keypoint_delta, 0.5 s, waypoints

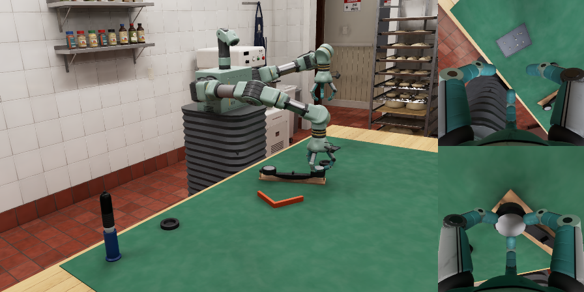R 396 616 1562, 0 100 0, -100 0 9, 43, tips 0 -31 133, 26 16 133, -24 14 132. L 529 403 2030, 0 100 0, 76 0 -65, 56, tips 0 36 137, 31 -18 137, -31 -18 138. Base. Camera 671, -1 30 95, 100 5 0

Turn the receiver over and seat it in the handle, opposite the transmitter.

R500501500504501500495500501t500497503i502501500m499501500 L500500500497500503504500497t500500500i500500500m500500500 B500500500
